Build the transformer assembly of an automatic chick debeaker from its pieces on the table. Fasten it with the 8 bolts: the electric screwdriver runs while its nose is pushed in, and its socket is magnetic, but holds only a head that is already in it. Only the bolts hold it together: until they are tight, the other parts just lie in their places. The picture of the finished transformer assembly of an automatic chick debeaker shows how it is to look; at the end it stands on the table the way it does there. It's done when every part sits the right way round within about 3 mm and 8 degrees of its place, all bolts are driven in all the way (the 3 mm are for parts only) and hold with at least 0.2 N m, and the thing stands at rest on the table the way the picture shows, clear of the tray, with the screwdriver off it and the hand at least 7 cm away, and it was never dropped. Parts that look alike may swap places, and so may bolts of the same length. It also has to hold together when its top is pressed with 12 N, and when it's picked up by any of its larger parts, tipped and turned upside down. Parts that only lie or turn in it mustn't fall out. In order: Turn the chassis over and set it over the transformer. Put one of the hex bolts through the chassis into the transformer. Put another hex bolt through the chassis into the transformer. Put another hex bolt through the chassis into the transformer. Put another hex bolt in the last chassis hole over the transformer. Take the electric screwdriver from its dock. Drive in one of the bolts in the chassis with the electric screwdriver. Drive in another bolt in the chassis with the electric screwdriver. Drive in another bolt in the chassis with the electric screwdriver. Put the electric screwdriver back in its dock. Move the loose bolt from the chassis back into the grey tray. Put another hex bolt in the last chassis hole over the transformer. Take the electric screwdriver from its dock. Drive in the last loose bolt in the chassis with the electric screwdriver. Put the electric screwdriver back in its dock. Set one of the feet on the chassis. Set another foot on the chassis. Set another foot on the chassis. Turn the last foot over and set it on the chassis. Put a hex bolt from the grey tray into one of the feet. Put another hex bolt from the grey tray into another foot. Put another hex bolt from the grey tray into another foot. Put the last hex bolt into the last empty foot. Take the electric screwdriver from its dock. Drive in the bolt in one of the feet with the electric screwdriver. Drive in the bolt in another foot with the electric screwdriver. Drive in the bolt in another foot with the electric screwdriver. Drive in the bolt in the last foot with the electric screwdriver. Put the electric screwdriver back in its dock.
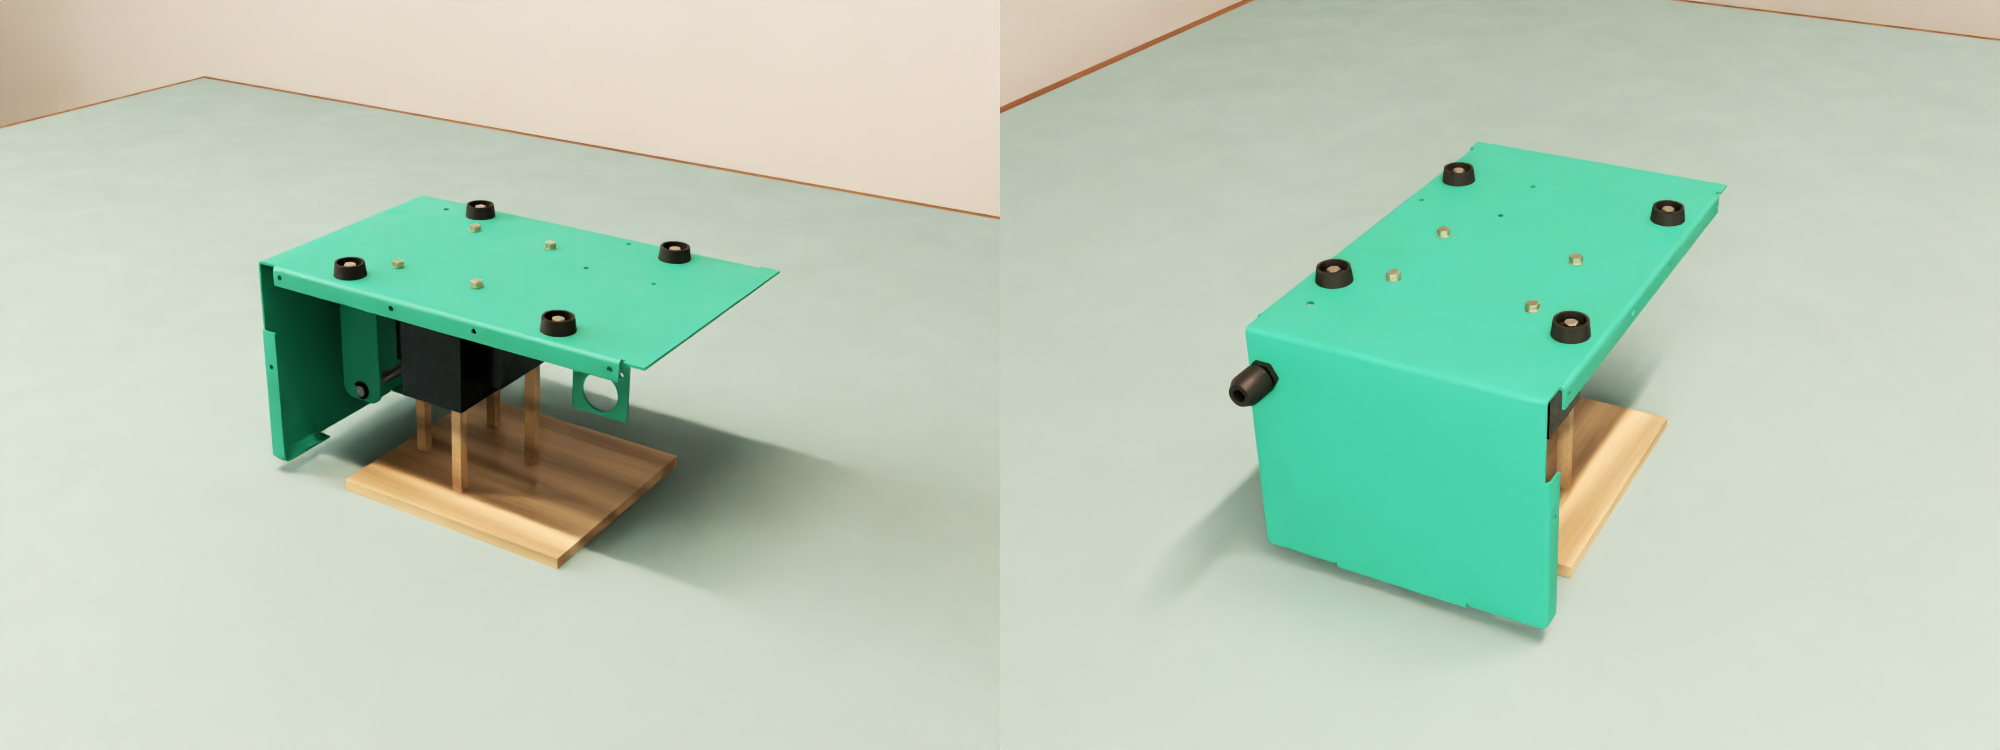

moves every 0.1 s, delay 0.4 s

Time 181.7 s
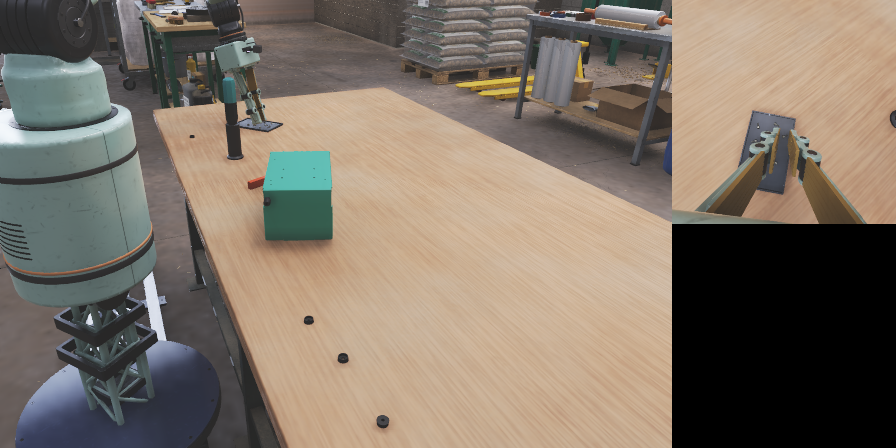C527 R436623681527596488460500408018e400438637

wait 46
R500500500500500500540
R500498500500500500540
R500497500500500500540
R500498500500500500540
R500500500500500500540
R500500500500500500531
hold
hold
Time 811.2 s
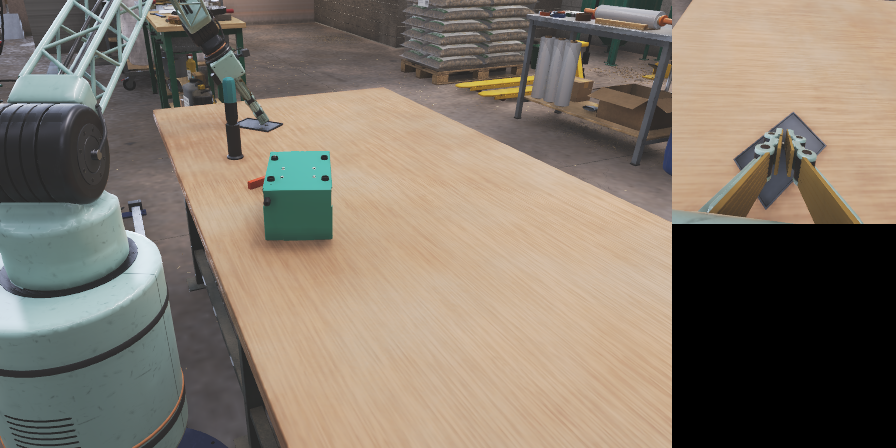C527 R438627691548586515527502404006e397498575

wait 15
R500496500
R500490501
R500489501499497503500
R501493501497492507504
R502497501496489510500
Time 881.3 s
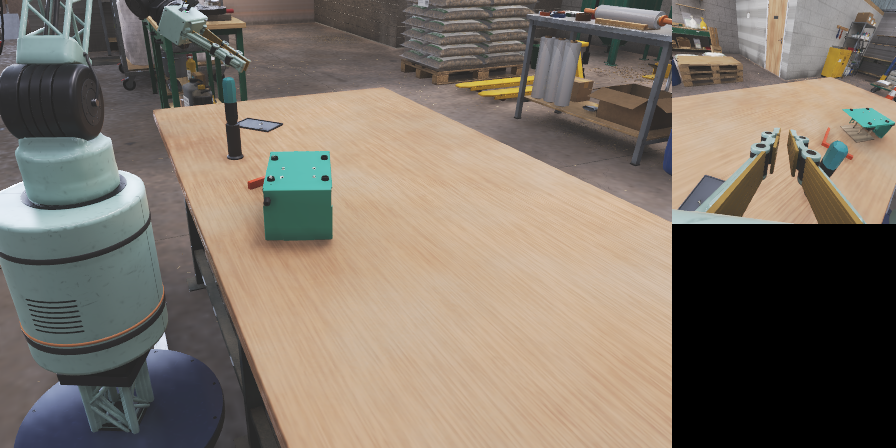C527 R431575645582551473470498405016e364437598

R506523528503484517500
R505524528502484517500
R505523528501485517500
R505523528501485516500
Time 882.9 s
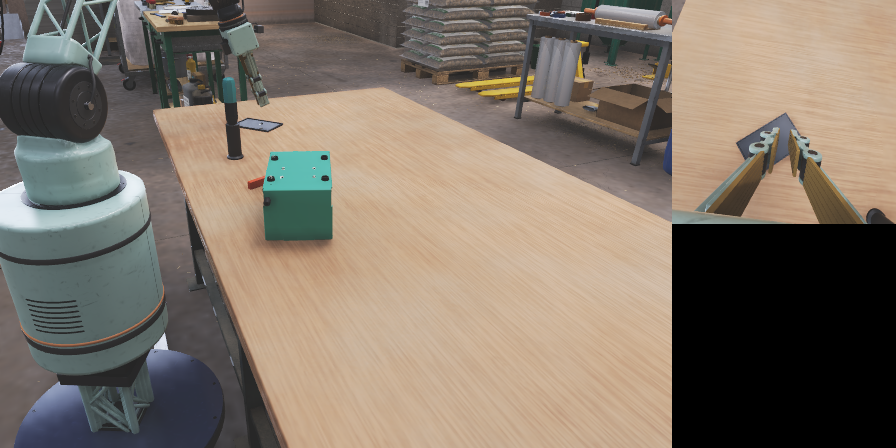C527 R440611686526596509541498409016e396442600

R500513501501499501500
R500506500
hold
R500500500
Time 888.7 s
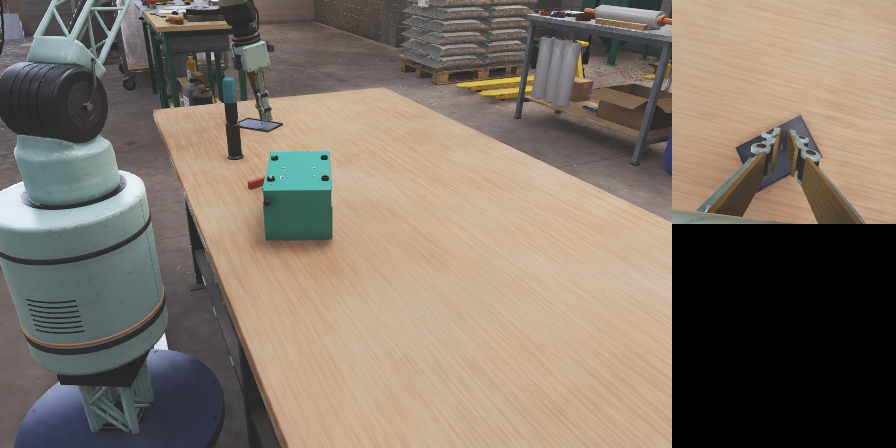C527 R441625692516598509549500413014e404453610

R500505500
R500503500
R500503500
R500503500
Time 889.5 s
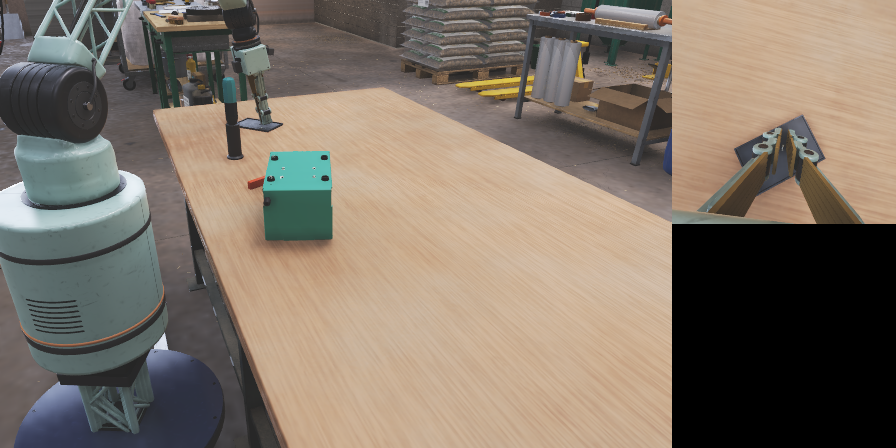C527 R440628693516598508549499413011e404455612

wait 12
R500500500500500500496
hold
hold
hold
hold
hold
hold
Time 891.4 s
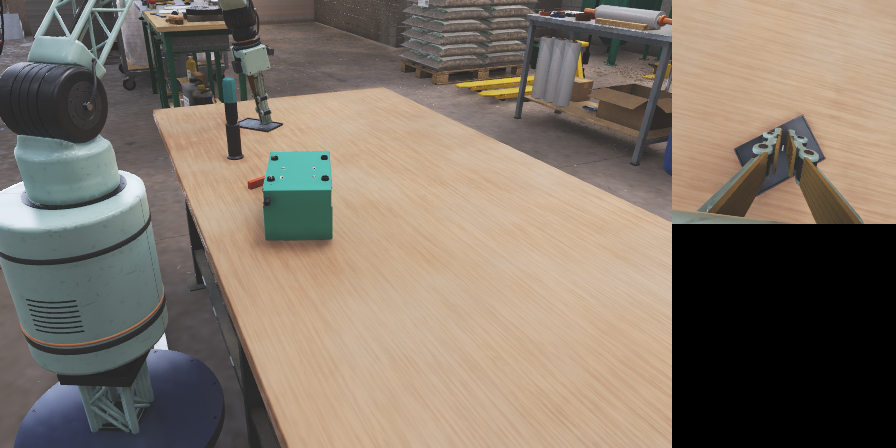C527 R440628693516598508549499413006e404455612

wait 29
R500496500
R500490499
R502482493500501500500
R505477484500503500500
R509475472499506500500
R512478460497509500500
R515482454494513500500
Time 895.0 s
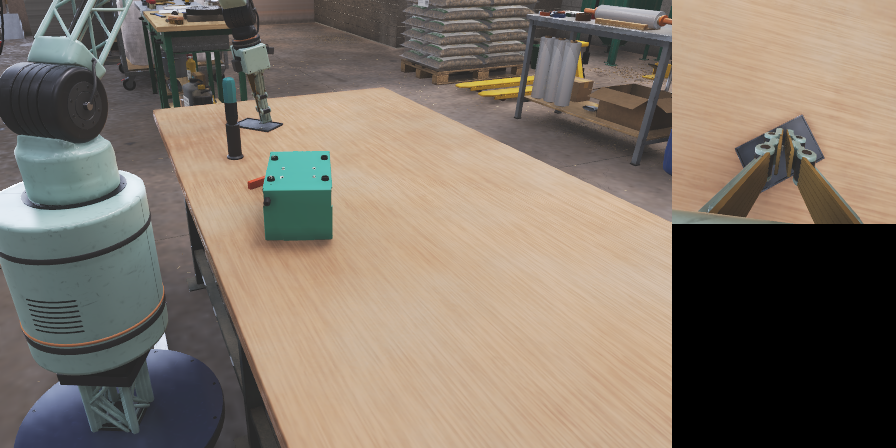C527 R440625692517598508549499413006e403453610

R516485453492516500500
R515489454491518500500
R514491454490518499500
R514492454490518498500
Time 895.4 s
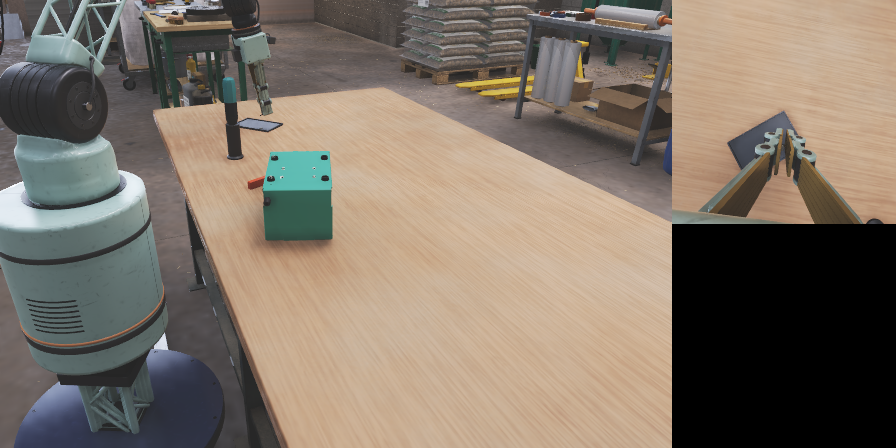C527 R444617682517598506542498409006e404445602

R514493456489517498500
R515492456489517498500
R514493456489518497500
R513492456489518496500
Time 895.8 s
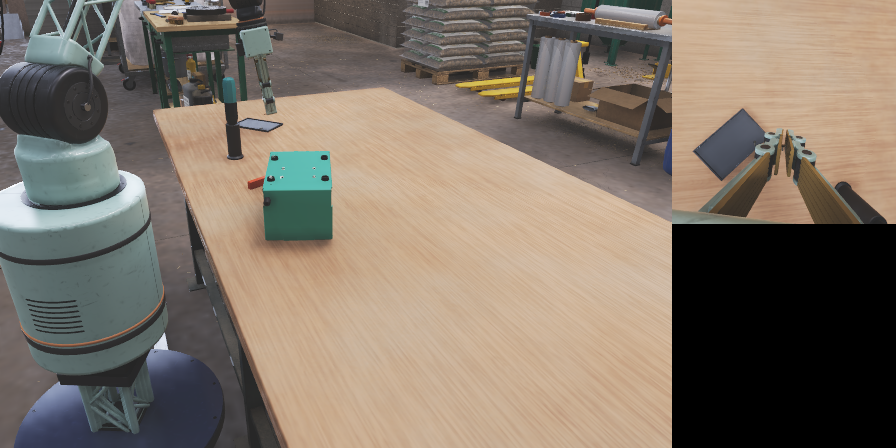C527 R450611662517598493519490402006e407440595

R514493457489517496500
R514493457489517496500
R513493458489517496500
R513493458489516495500
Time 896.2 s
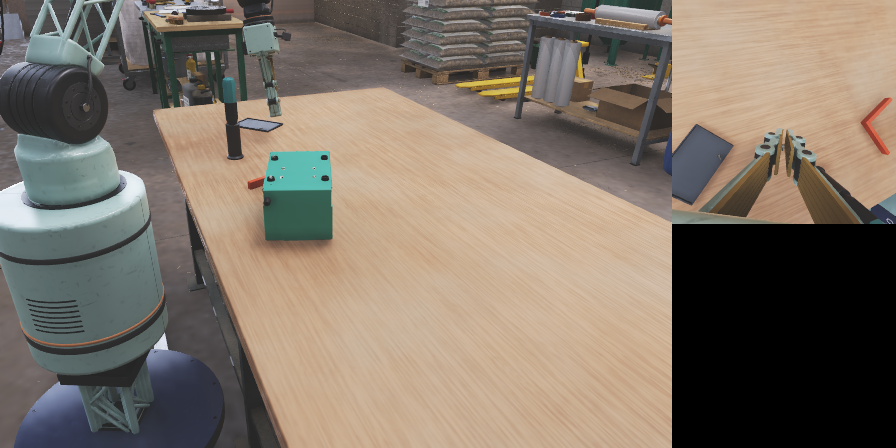C527 R455608644516596478494478403006e410438591

R513494458489516495500
R513493458488516494500
R513493460488516494500
R513493460488516494500
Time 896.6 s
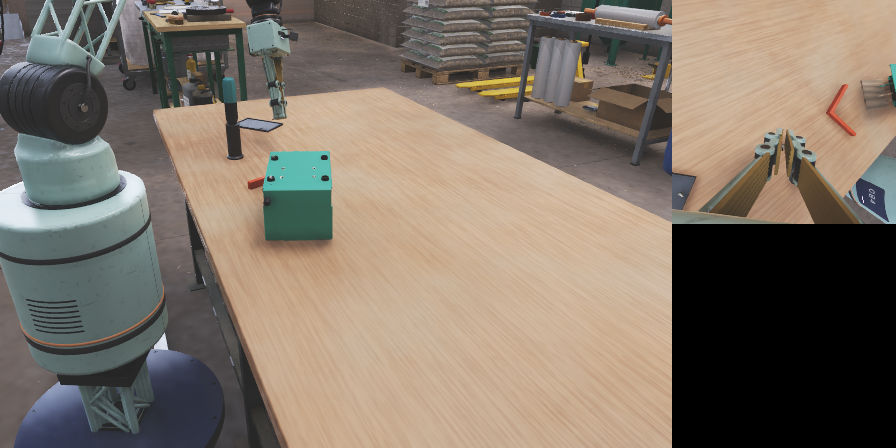C527 R461604624513591461467467412006e416438588

R513493460488516494500
R513493460488515494500
R512493461487515494500
R512494461487515494500
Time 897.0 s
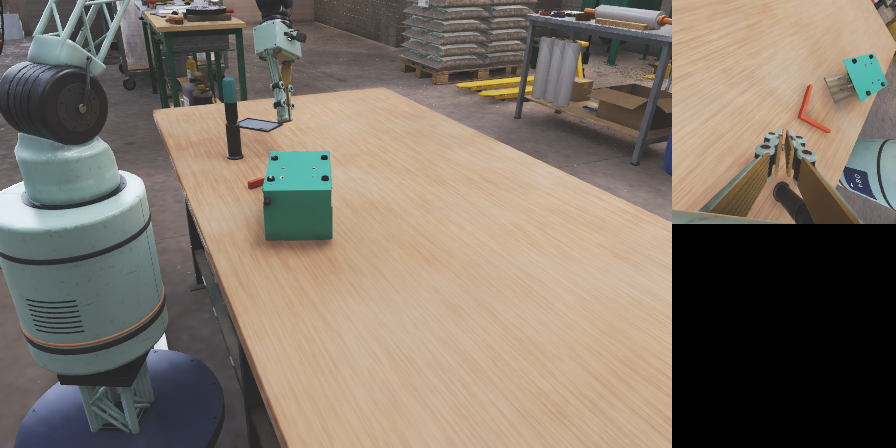C527 R466602610509585448448460424006e420439587

R513494461487515493500
R513493461487514493500
R512493462487514493500
R512494462486514493500
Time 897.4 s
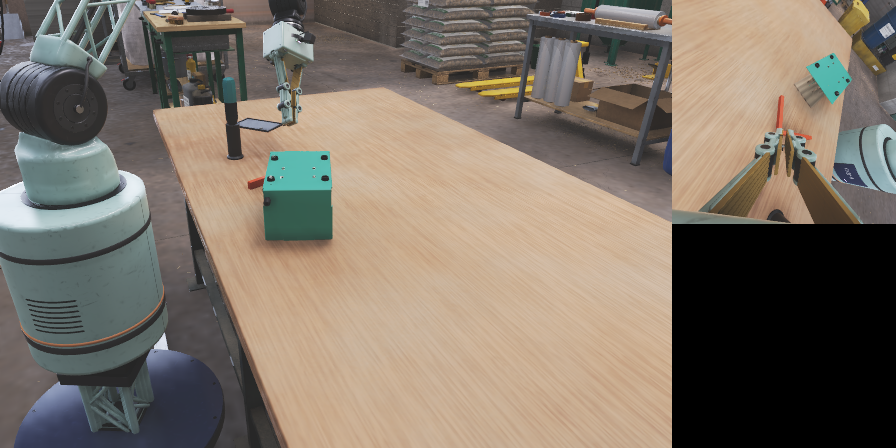C527 R471599593502576436430455444006e428442586

R512493462486513493500
R512494463486513494500
R512494462486513494500
R513494462486513493500
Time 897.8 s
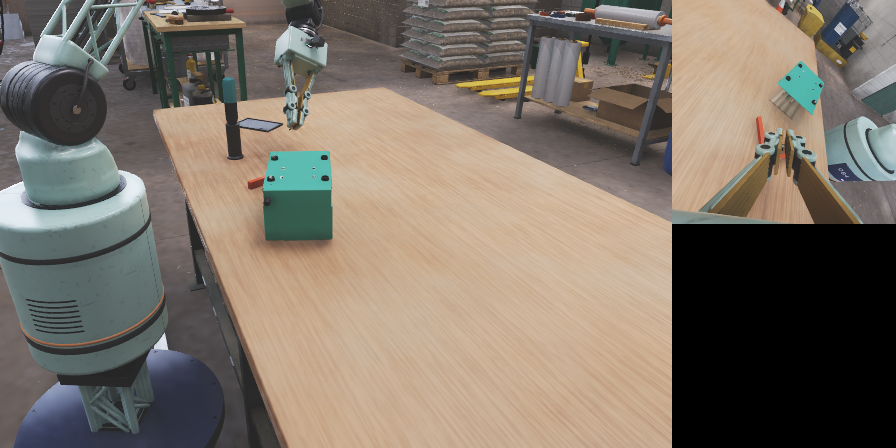C527 R476596577494566425417455468006e437446585

R512493462485512493500
R511494463485512494500
R512494463485512494500
R512494462485512494500
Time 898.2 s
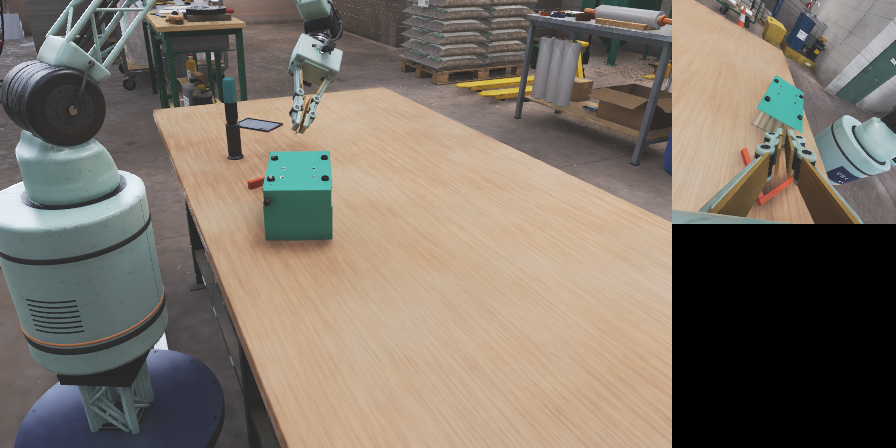C527 R481593562483553417409460492006e449451582

R512493463485511494500
R511494463485511494500
R511494463484510495500
R512495461484510495500
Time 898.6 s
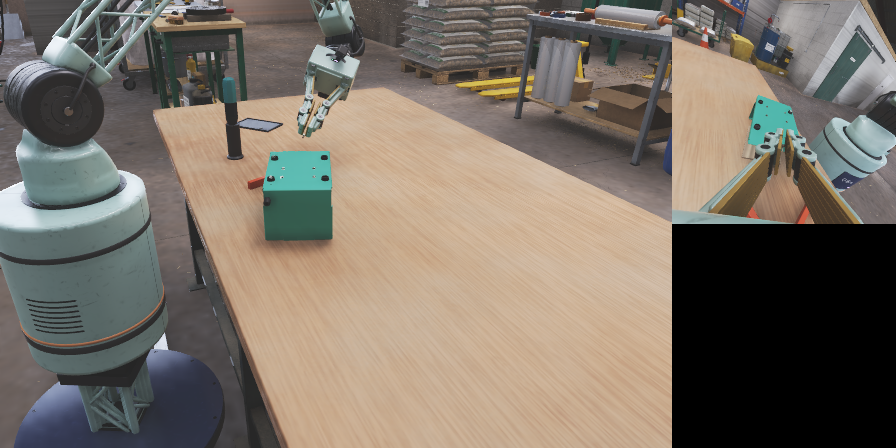C527 R485590546472539412406469517006e461458578

R513496460484511495500
R513498457486511496500
R514502455487511497500
R512506458490510499500
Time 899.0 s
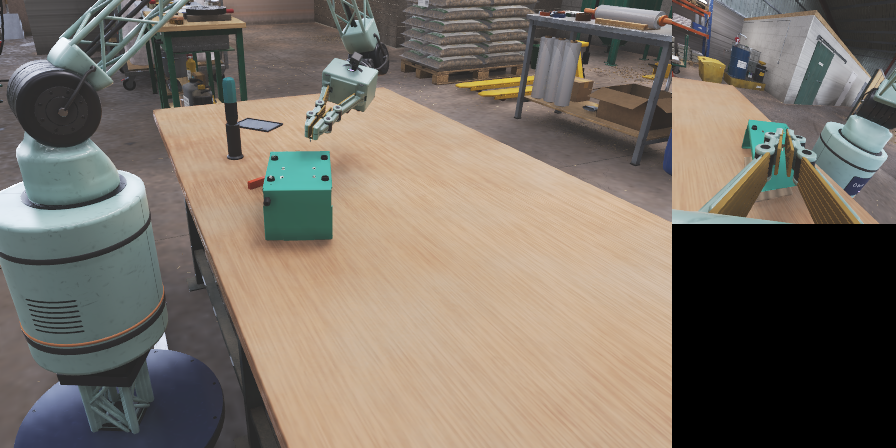C527 R490587531459525412409482538006e475465570

R511512467493507500500
R506516480496503501500
R503517491498500501500
R501513498
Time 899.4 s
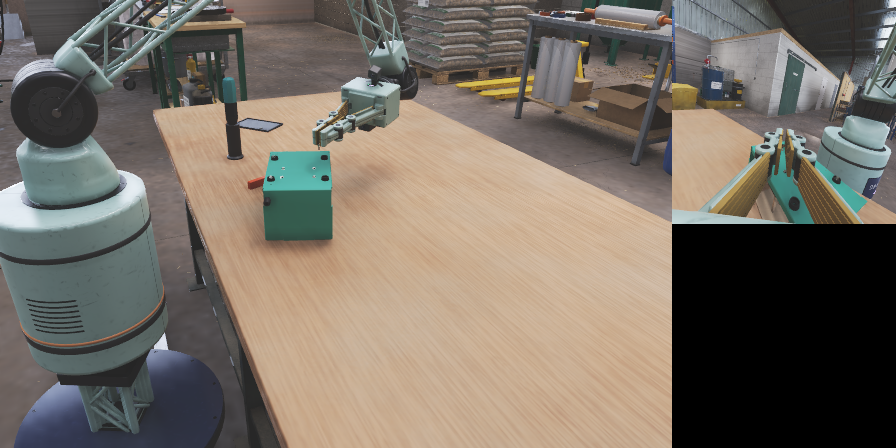C527 R495586513445511417416497555006e490474557

hold
R500501500
hold
hold
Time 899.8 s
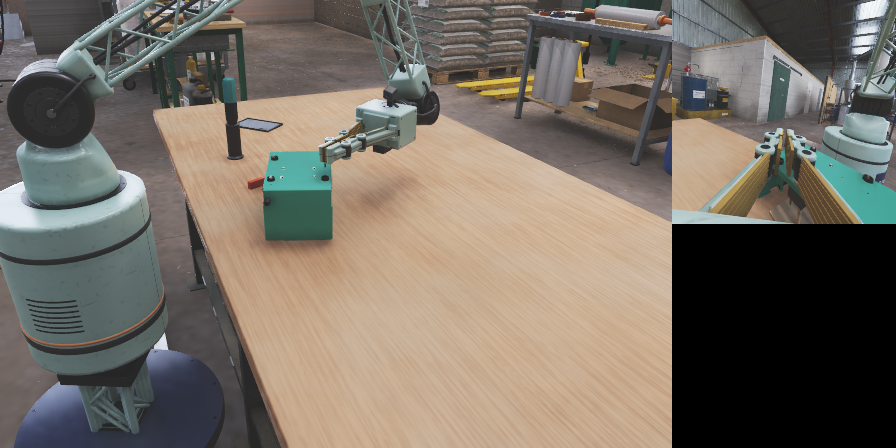C527 R499592503438505422422500562006e500483549

hold
hold
hold
hold
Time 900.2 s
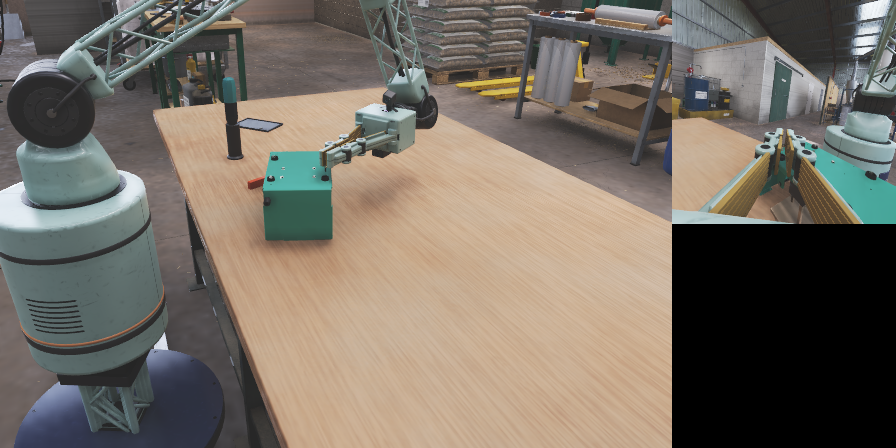C527 R499593503439505421421500561006e500484550

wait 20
R499502500
R499504500498501498500
R499506499497501497500
R499506499
R499506499
R500504500
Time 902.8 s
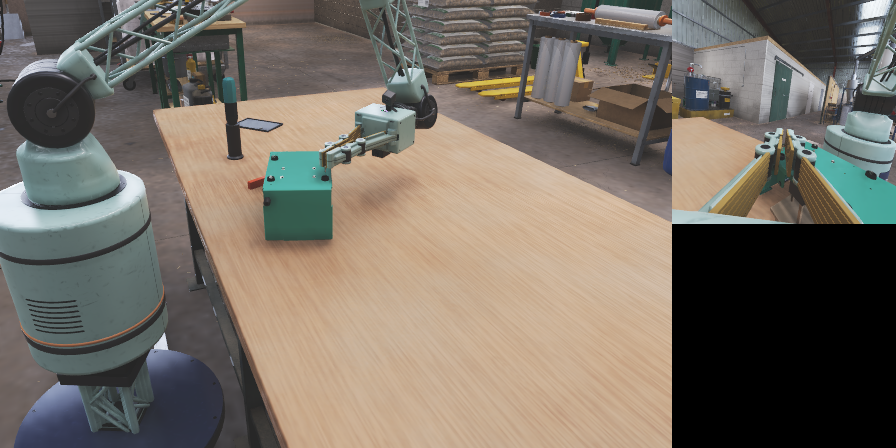C527 R498594503439505421421502561006e500484550

hold
hold
R500501500
hold
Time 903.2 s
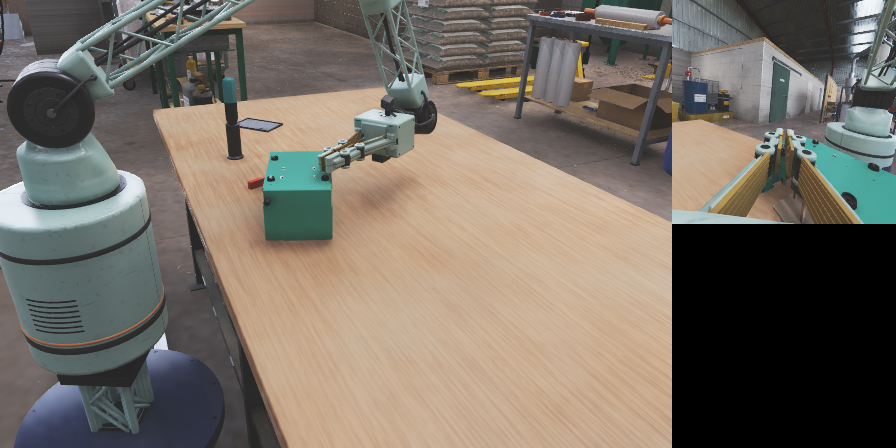C527 R498596503439505421421504561006e501486550

R500500500
hold
hold
hold
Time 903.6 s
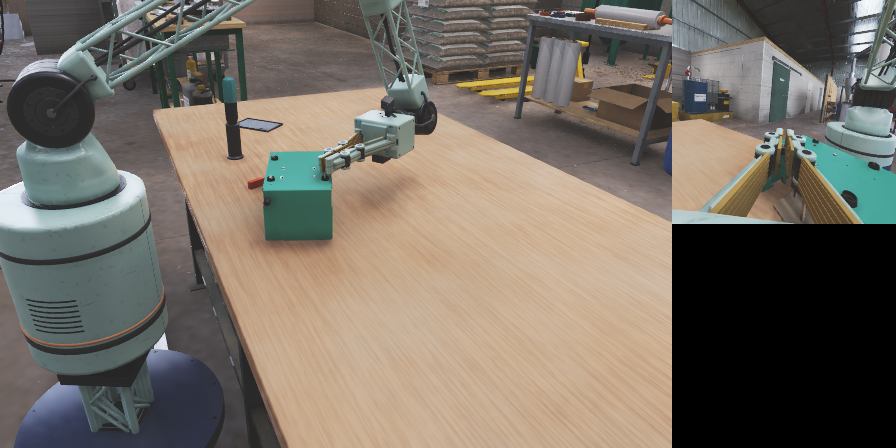C527 R498597503439505421421504561006e501487550

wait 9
R501501500499500500500
R501501500498500501500
hold
hold
hold
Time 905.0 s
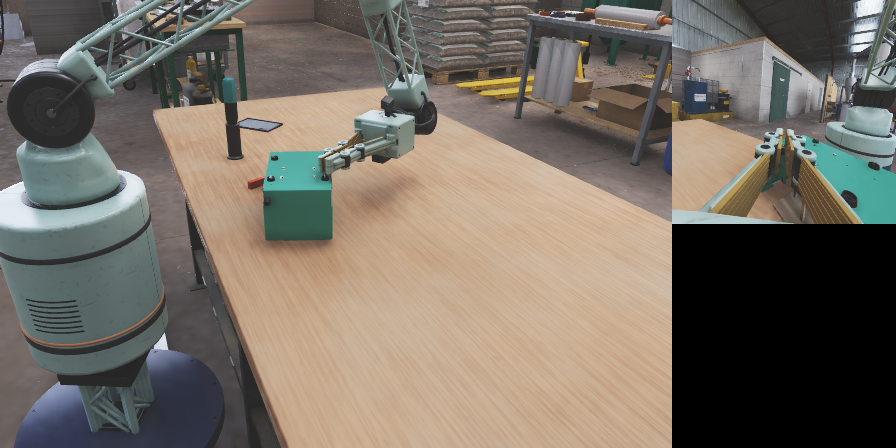C527 R498597503439505421421504561006e501487550

hold
hold
hold
hold
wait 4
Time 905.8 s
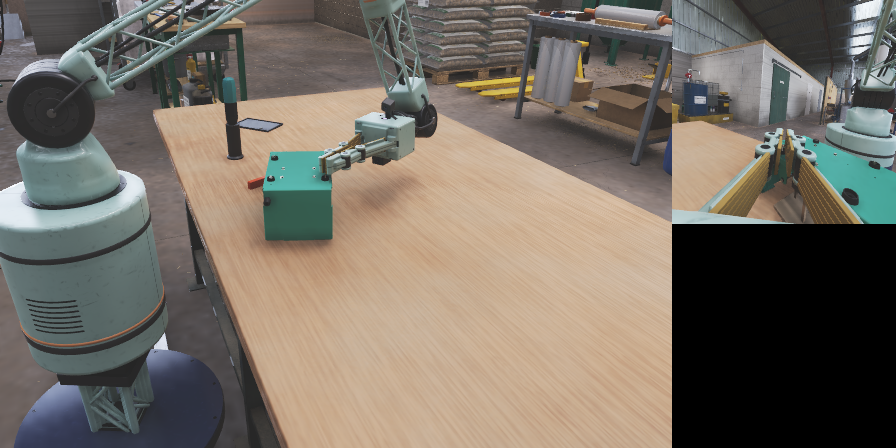C527 R498597503439503421421505561006e502488550

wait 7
R500501500
R500502500
R500503500
hold
R500502500
R500502500
R500502500
R500501500
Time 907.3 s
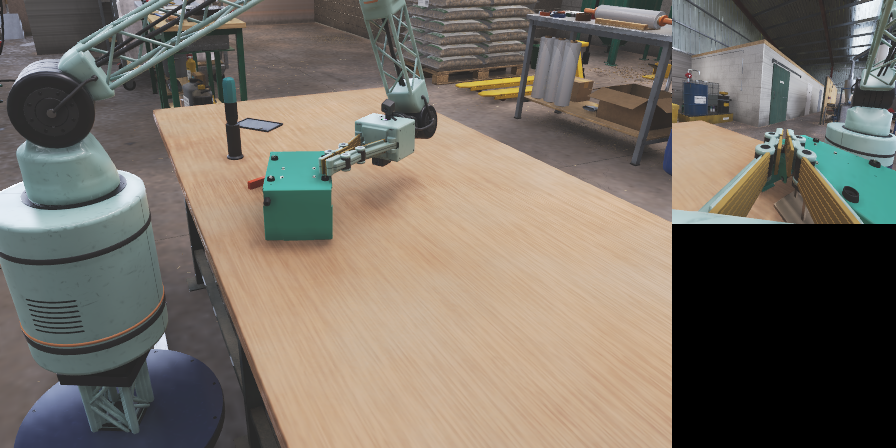C527 R498598503439503421421505561006e502489551

R500501500
R500501500
R500502500
R500500500
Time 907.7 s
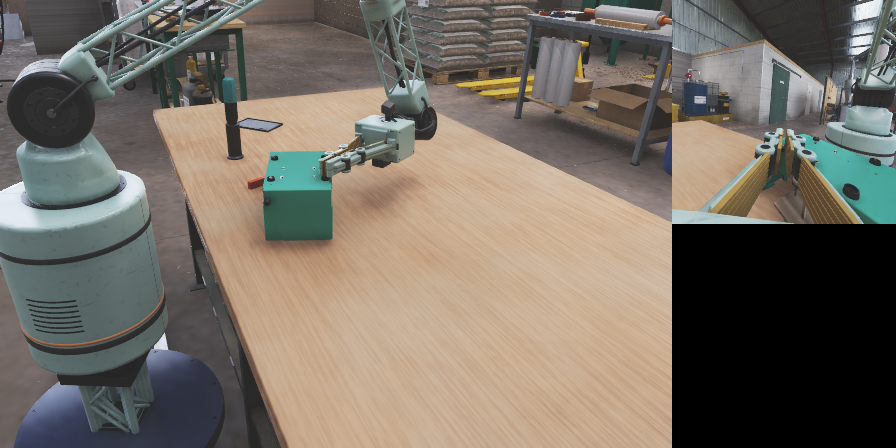C527 R498598503439503421421505561006e503489551

hold
hold
hold
hold
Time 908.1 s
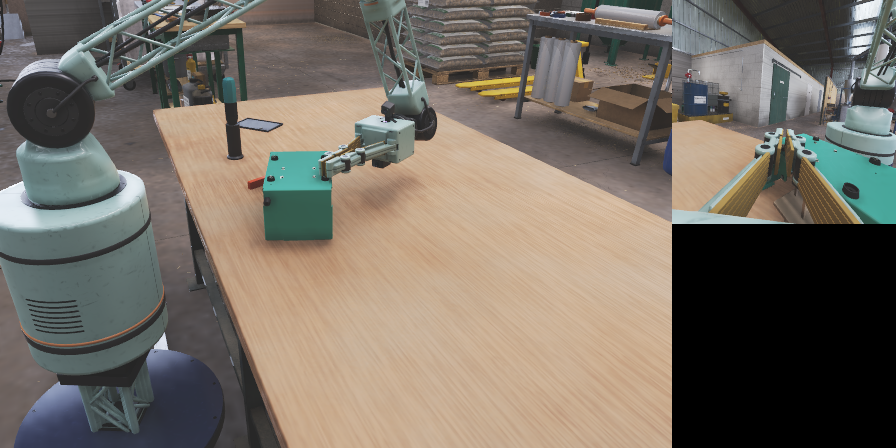C527 R498599503439503421421504561006e503490551

hold
hold
hold
hold
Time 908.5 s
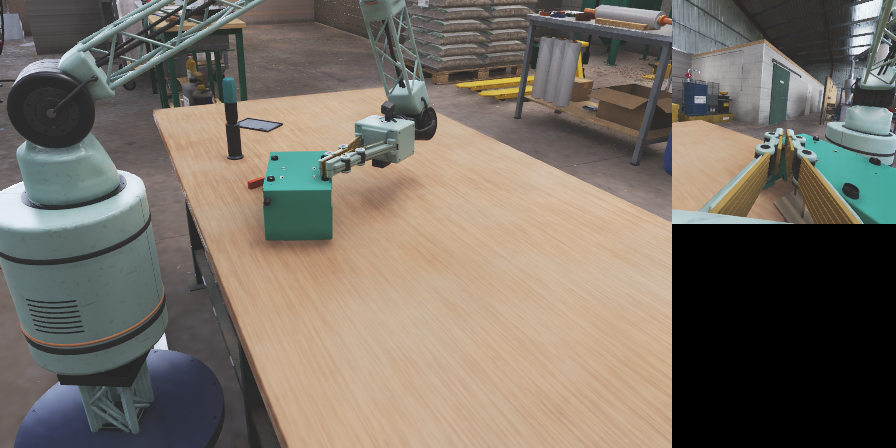C527 R498599503439503421421505561006e503490551

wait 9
R500500500500500500506
hold
hold
hold
R500500500500500500496
hold
hold
R500500500500500500514
